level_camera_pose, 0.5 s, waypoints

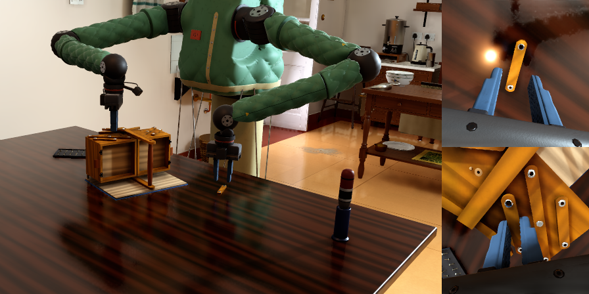R -345 443 1764, 0 100 0, 5 0 -100, 13. L 36 585 1698, 0 100 0, 97 0 -25, 34. Camera 631, 1 27 96, 100 -5 0
R414611691500600500505500400013 L509646674500600500597500475034

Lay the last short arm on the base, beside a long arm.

R413614691499600500505500400000
